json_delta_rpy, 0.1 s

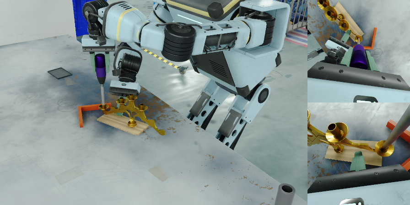R 503 11 786, 52 48 -71, 67 -74 0, 0. L 549 -34 963, 0 0 -100, 87 -50 0, 36. Base. Camera 1000 1012 1442, -48 -73 -48, -84 54 1

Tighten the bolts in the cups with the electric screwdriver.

{"left": {"position": {"x": -0.8, "y": -0.6, "z": 1.0}, "grip": 0.00}}
